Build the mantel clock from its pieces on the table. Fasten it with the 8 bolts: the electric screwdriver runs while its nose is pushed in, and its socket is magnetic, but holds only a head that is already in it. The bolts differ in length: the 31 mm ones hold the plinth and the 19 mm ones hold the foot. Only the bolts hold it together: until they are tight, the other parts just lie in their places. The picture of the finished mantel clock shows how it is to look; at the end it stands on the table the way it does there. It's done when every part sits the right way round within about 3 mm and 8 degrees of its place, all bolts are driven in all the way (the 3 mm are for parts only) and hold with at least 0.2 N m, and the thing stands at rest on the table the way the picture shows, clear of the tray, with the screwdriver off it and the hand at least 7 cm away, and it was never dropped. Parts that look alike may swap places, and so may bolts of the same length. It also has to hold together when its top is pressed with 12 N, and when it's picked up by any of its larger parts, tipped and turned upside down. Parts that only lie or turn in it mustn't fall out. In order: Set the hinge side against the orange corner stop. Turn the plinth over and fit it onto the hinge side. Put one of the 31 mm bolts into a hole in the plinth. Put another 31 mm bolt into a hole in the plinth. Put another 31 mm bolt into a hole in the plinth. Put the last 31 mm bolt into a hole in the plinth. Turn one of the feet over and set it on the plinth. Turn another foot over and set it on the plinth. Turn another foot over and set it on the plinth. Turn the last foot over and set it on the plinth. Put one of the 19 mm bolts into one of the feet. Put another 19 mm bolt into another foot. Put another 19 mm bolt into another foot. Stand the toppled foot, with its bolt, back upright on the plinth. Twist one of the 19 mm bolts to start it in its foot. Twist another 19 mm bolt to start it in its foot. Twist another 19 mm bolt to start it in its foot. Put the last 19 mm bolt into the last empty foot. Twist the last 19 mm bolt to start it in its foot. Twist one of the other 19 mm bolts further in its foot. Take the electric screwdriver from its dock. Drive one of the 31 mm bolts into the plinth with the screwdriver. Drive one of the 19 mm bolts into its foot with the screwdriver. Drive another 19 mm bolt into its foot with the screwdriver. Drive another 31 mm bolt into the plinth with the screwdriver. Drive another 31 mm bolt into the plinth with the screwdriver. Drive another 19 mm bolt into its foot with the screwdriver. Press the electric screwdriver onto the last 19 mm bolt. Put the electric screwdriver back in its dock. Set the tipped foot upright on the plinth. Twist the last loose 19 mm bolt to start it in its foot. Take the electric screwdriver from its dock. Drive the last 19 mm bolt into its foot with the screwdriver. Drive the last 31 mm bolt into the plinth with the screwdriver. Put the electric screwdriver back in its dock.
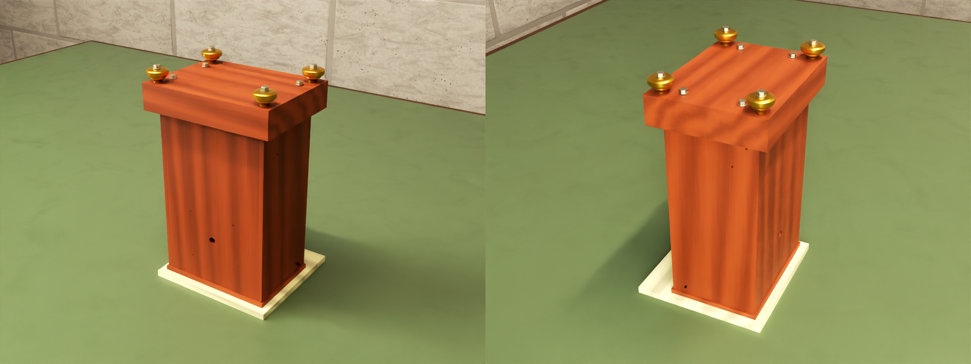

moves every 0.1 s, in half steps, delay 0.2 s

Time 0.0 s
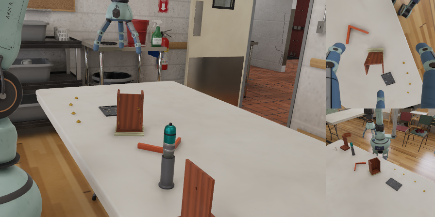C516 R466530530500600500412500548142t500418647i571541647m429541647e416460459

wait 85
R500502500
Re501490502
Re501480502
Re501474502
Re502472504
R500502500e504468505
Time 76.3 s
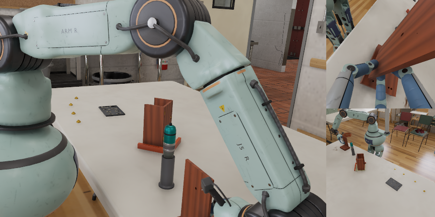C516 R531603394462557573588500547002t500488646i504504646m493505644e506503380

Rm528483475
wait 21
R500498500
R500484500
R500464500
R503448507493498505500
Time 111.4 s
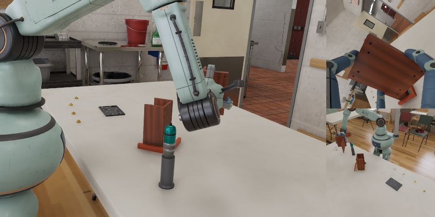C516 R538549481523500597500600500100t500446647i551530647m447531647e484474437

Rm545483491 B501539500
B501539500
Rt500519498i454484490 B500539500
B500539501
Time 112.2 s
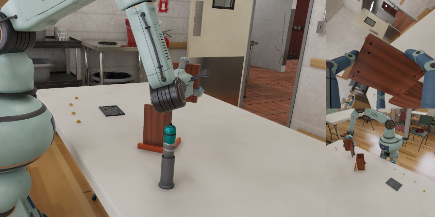C516 R521549511523500597500600500100t500446647i551531647m447531647e467474467

B501537501
B501535501
B501534500
B501532500
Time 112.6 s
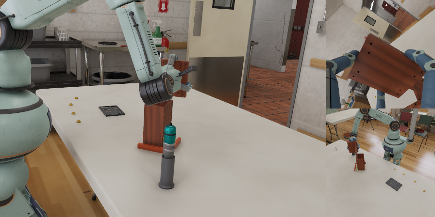C516 R513549526523500597500600500100t500447647i551531647m447531647e459474482

Rt499518498 B500531500
B500530500
B501528500
B501526501
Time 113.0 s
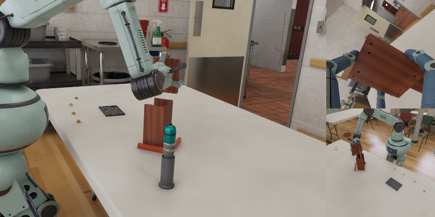C516 R506549538523500597500600500100t500447647i551531647m447531647e453474493

B500524501
Rt499517498 B500522500
Rm547484490 B501519500
B501516500
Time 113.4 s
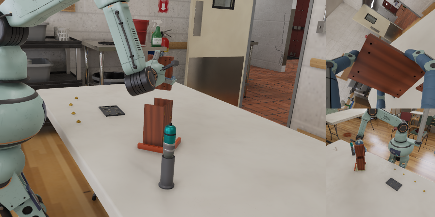C516 R501549548523500597500600500100t500447647i551531647m447531647e447474503

B500514500
Ri453484489m547485490 B500512500
B500509500
B500506500
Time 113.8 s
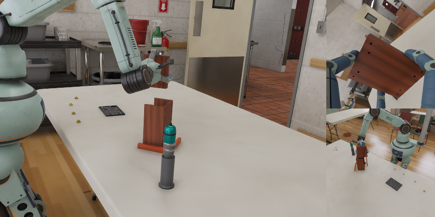C516 R498549553523500597500600500100t500447647i551531647m447532647e444474509

hold
Ri453485489
Rt499516498
hold
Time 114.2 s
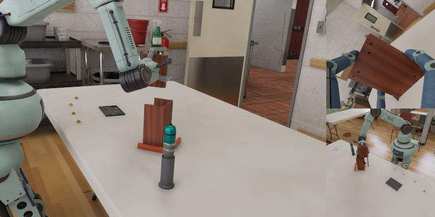C516 R497549554523500597500600500100t500447647i551531647m447532647e443474510

hold
hold
hold
hold
Rt499515499
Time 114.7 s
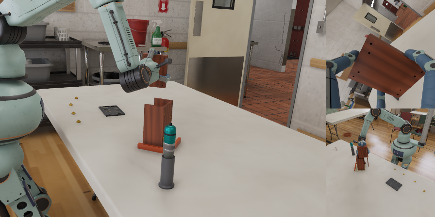C516 R497549554523500597500600500101t500447647i551531647m447532646e443474510

Rt499515499
Rt499515499m548485490
hold
Rm548486490
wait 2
Rt499515499i453485489
Rt499515499
Rt499514499
Rt499514498
Rt499514498
Rt499514498
Rt499514499
Rt499514499
Rt499514499m548486490
Rt499514499
Rt499514499
Rt499514499
Rt499514499
Rt499514499
Rt499514499
Rt499514499m548487490
Rt499514499
R500496500t499514499
R497488499497498503500t499514499
R494482496491494508500t499514499
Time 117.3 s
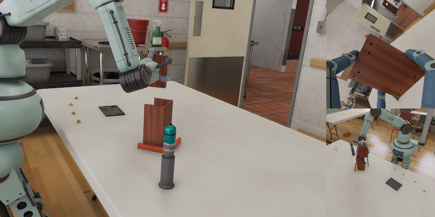C516 R497549554523500597500600500101t500447647i551531646m448533646e443474510

R493484494483490512500t499514499
R491492495478488514500t499513499
R489498496475488517500t499513499
R490500498473488518500t499513499
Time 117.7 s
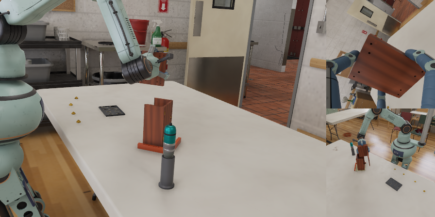C516 R495547553516513598492599488101t500447647i551531646m448533646e440467511

R495504498472488516500t499513499
R495506498471490515500t499513499
R497508497469492513500t499513499
R497510499469492513500t499513499
